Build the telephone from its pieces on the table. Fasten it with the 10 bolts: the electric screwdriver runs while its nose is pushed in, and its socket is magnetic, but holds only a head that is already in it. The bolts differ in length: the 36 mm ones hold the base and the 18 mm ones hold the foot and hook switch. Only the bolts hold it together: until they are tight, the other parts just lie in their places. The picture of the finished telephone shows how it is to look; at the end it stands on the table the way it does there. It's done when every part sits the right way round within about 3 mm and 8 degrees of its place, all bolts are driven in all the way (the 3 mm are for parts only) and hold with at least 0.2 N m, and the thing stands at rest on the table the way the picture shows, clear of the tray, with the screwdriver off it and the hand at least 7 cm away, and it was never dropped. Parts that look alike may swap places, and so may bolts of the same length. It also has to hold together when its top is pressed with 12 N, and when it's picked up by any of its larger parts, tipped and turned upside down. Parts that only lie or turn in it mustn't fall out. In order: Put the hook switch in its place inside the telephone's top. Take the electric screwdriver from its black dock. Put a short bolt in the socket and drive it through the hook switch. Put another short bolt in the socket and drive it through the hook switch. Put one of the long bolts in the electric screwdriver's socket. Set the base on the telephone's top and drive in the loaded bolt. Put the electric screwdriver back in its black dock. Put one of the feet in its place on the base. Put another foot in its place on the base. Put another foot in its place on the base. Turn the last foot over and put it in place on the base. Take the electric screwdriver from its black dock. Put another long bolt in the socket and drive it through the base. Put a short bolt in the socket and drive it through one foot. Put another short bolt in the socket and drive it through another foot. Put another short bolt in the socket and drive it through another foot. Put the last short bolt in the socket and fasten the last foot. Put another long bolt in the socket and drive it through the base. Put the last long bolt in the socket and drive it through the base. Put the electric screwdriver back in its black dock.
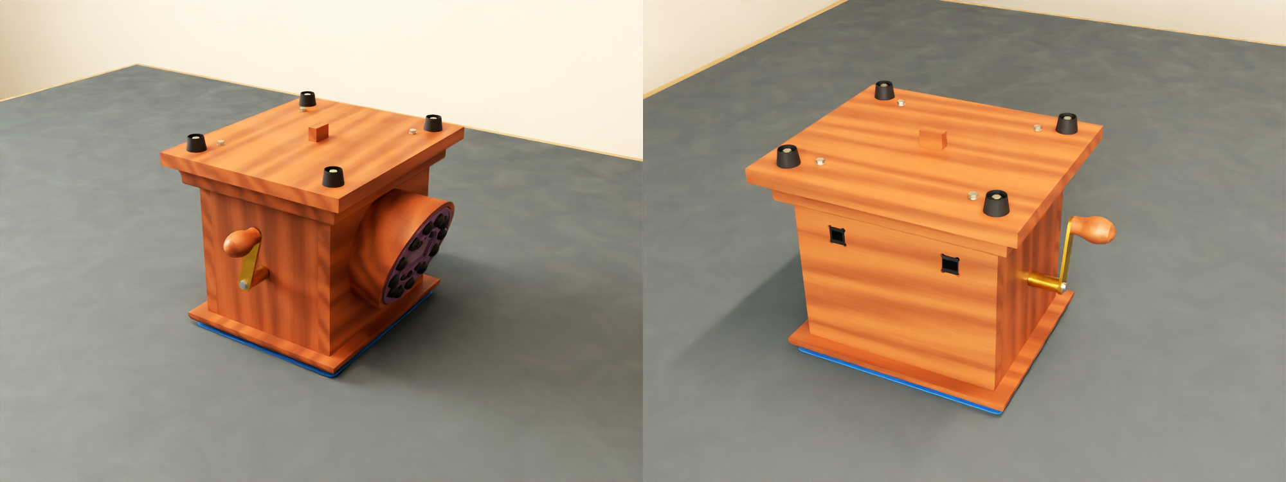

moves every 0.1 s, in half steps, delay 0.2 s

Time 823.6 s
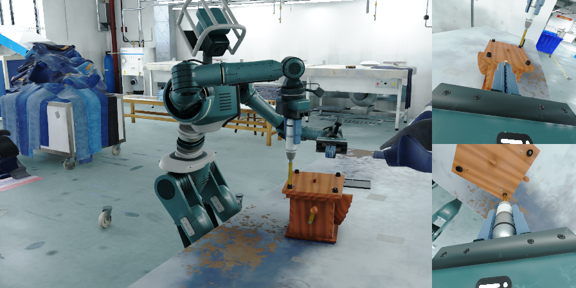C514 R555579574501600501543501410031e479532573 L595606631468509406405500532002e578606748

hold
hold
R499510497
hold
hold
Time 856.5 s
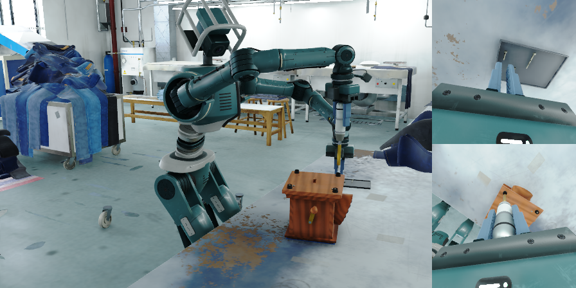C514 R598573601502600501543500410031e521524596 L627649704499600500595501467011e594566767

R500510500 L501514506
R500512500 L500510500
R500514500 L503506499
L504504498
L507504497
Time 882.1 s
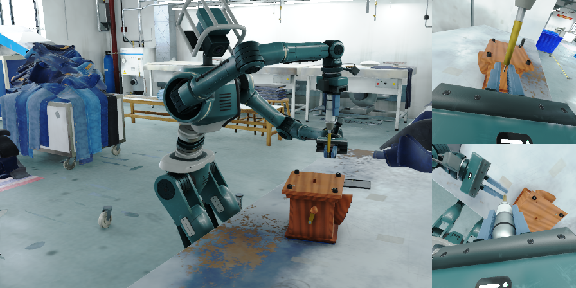C514 R597570631501600501543501410031e525519604 L595606631468510406405500532014e578606748

R500494500
R500490500
R497486498
R487482494 L499502502
R474482485 L500500507
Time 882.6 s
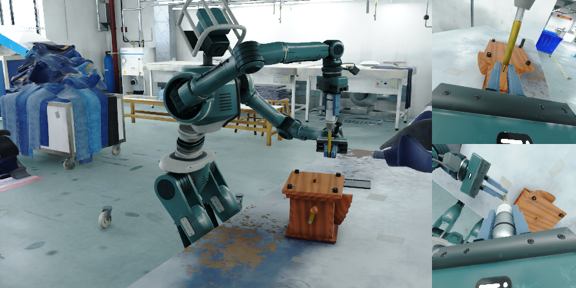C514 R597569631502600501543500410031e525519604 L595606631468509406405500532014e578606748

R459484475 L503500517502500501500
R444488465e447484457 L508502527507500504497
R429496455 L513504535513500513500
R419504448 L518508541523500523500
R417512447 L519514544533500534500
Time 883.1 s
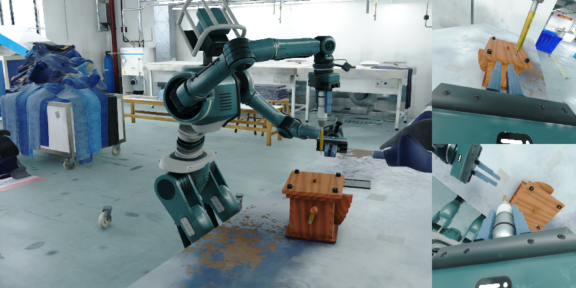C514 R587566625502600501543500410031e517516598 L596606635468511406405497532011e579605751

R426512453 L521518545542498542500
R439510462 L521524545552494549500e534444528
R456506473 L522526543557488552500
R475506483 L523524542558484550500
R488504489 L523526542557480548500
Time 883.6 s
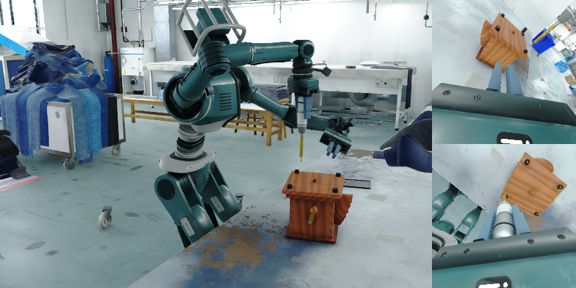C514 R569569613502600501543500410031e498518584 L601610647463532413414454520011e585595759

L523524542557476545500
R498498499 L523524542558470543500
L524522540558466539500
L523524542558462536500
L524524543557456533500
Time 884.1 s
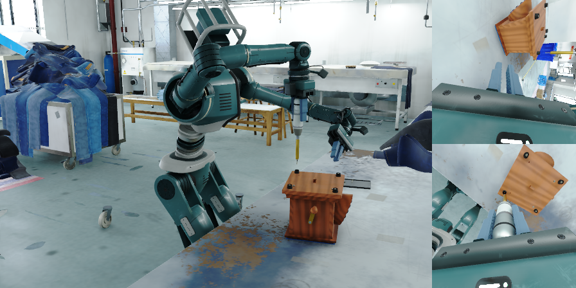C514 R566570611502600501543500410031e495520582 L607616657461557428441424471011e591583762

L524524543554452531500
L523522542553448528500
L524520540551446524500
L524520540552440520500
L524522543548438518500
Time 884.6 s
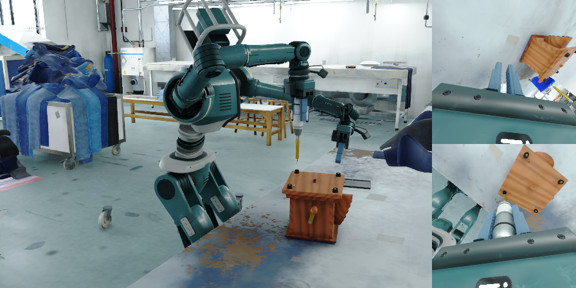C514 R566570611502600501543500410031e495519582 L614622667468579447486441421011e594572762

L524522543548434515500
L524520543545434511500
L523516537539436507500
L522516539537434503500
L522518539536430500500
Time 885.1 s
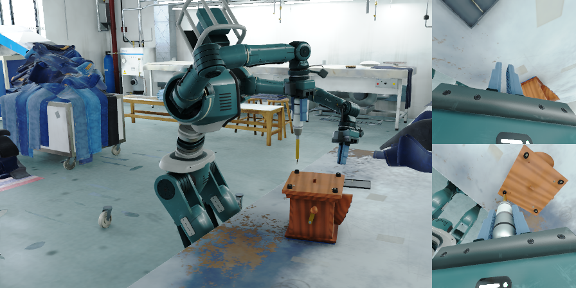C514 R566570611502600501543500410031e495519582 L621628677481593469542479412011e596564761

L521520538533430498500
L521522538529432496500
L517526536525440495500
L516532530521450494500
L512538522515464496500
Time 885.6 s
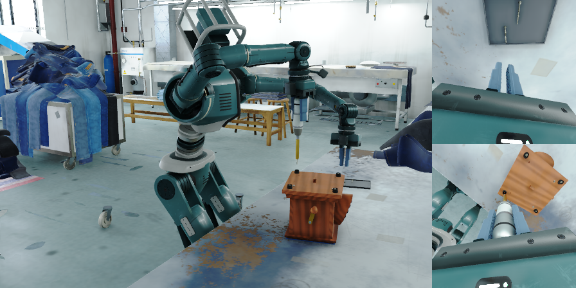C514 R566570611502600501543500410031e495519582 L628633688495599490586500449011e596559759

L508542513509478497500e499508483
L504538508506490499500
L502528504
L499518502500500500500
hold
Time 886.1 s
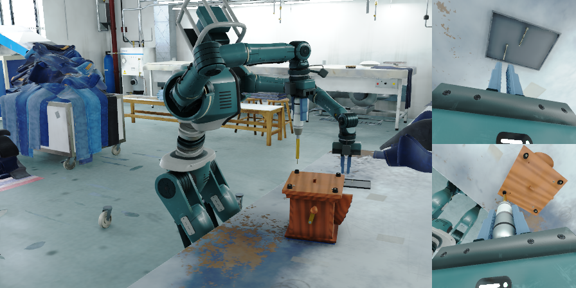C514 R566569611502600501543500410031e495518582 L630643692499600500596501471011e596561755

hold
hold
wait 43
R499506502 L501510506
R499518502 L502522511
R497526501 L505534518
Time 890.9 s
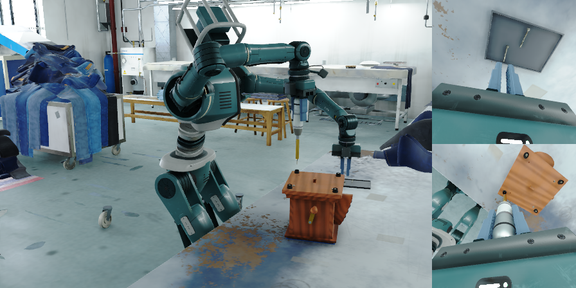C514 R566570611502600501543500410031e495518582 L630644692499600500596501471011e596562755

R498526499 L507540519
R498520499 L504538515
R500516500 L503528509
R500512500 L501518503
R498514499 L500514500
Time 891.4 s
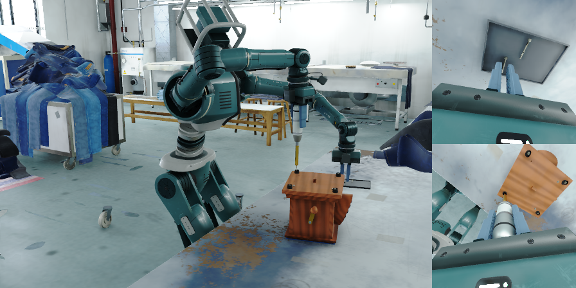C514 R566576611502600501543500410031e495521581 L631652696499600500596501471011e596566756

R498512499 L501510498
hold
R500510500
hold
hold
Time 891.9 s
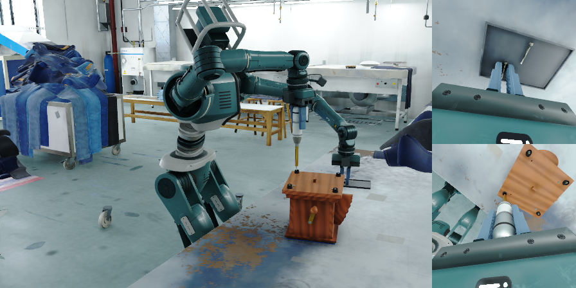C514 R565576611502600501543500410031e495521581 L632655696499600500596501471011e595568755

hold
hold
hold
hold
hold
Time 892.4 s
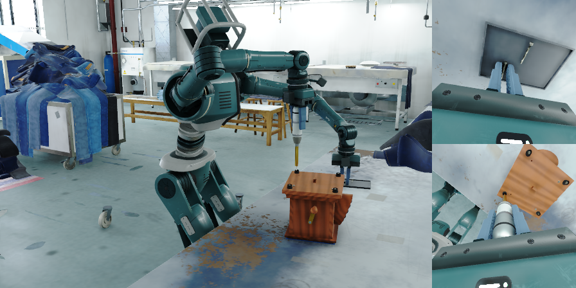C514 R565577611502600501543500410031e495521581 L632655696499600500596501471011e595568755

R503508499
hold
hold
R502508501
hold
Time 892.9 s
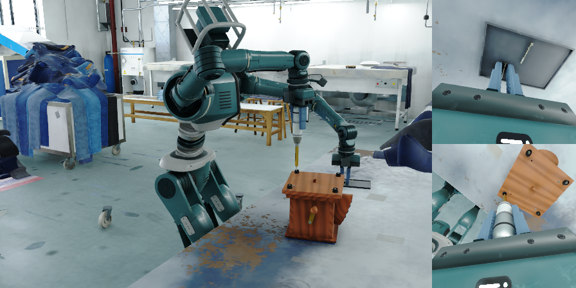C514 R566576611502600501543500410031e495521581 L632655696499600500596501471011e595568755

hold
R498504499
hold
R498496499
R499496497
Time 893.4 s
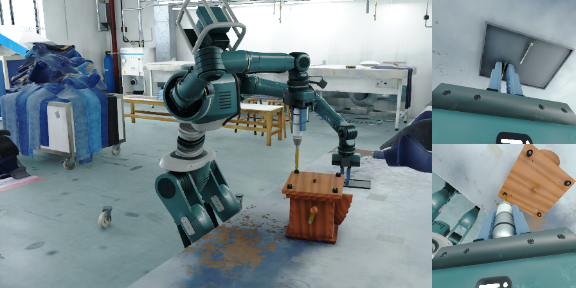C514 R566578612502600501543501410031e495522580 L632655696499600500596501471011e595568755

hold
hold
R503500499
hold
hold
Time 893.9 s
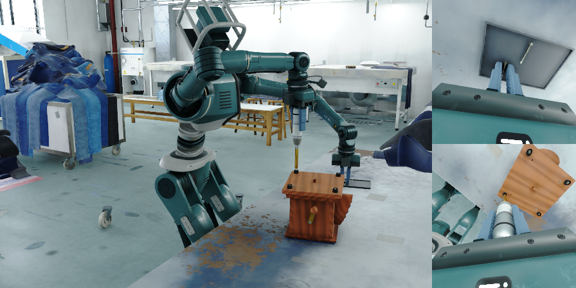C514 R565578611502600501543500410031e495522580 L632655696499600500596501471011e595568755

R500498500
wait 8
L500502500500500500497
hold
R501498498 L497502501500500500497
hold
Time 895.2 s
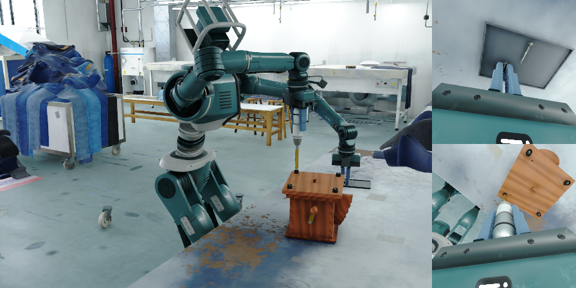C514 R566578611502600501543500410031e495522580 L632655696499600500596501471005e595568755

L500502500
R500500500
R500502500
R500506500
R500510500
R500512500
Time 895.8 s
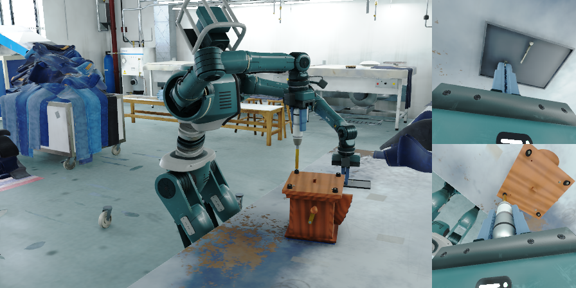C514 R566578611502600501543500410031e495522580 L632655696499600500596501471002e595568755

R500516500
hold
hold
L500496500
R501510498 L500488500
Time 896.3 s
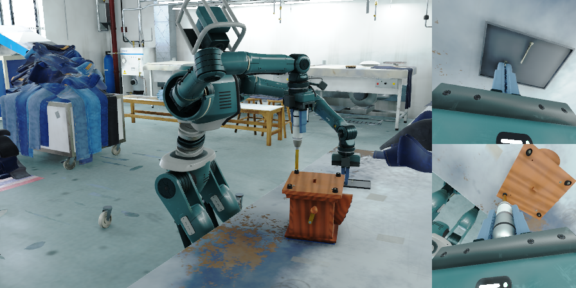C514 R566579611502600501543500410031e495522580 L632655696499600500596501471002e595568755

L501474498
L501464498
R501510498 L499456494497506501500
L497452491493514503500
R502512501 L493454481488528504500
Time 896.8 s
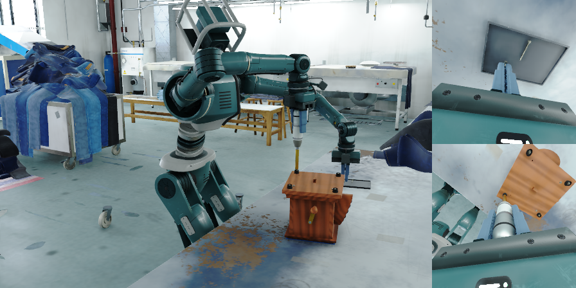C514 R566579611502600501543500410031e495522580 L631651696499600500596501471002e596566756

L487460472482542505500
L481468463478556504500
R498508499 L477474456472564506500
L472476452469570503500
L473478453466572501500
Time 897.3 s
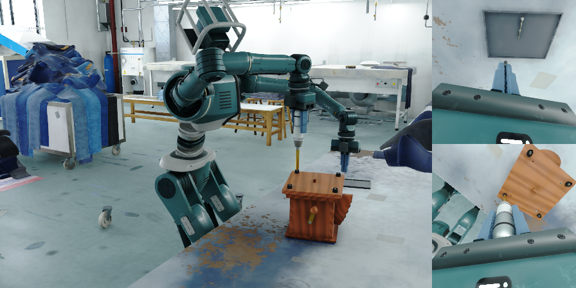C514 R566580611501600501543501410031e496522580 L628640691494599488583498444002e596562761

R498510499 L474476449461576498500
L473474446456574494500
L472474445453572491500
L472476448454566486500
R498510499 L473476451453562483500
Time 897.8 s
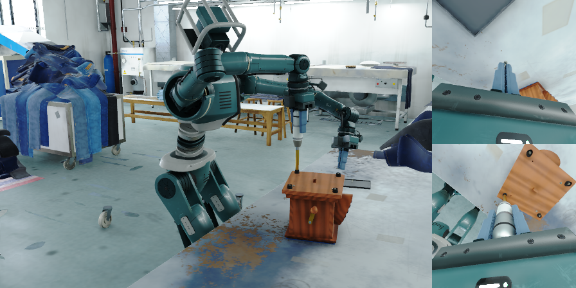C514 R566579611503600502543500410031e495523580 L620632677479591465532473409002e595567762

R498510496 L474474452451558479500
R499510497 L474474452450554478500
L471474450447552474500
L471472450445548471500
L473470451445544468500
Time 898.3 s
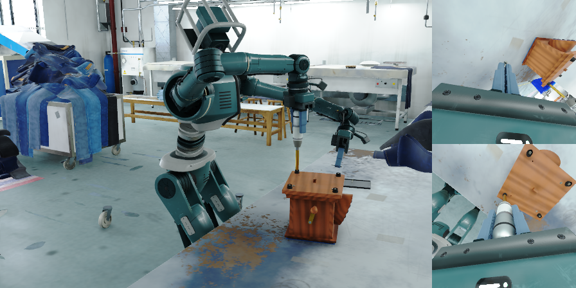C514 R566580611503600502543501410031e495523580 L613625665467576444477435427002e593575761

L476470450443540467500
L477470448442536464500
L475470447440530460500
L475470447441526456500
L475470447440520453500
